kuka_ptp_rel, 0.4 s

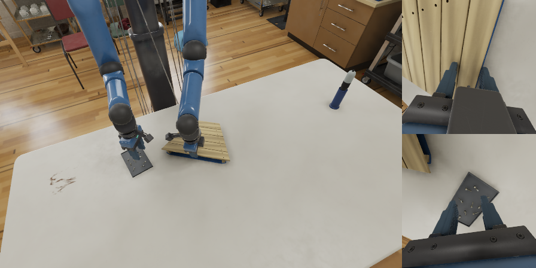R joints 1 1 100 0 -101 125, 439 -220 88, -1 0 -100, 81 -59 -1, 44. L joints -28 30 50 -2 -93 82, 495 8 44, -20 14 -97, 79 -57 -24, 44. Torso joints 749. Base. Camera 1055 -150 832, -61 21 -76, 38 92 -6

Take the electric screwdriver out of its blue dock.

L: PTP_REL {A1 0.45, A2 -5.82, A3 14.91, A4 1.18, A5 -1.79, A6 -0.65}
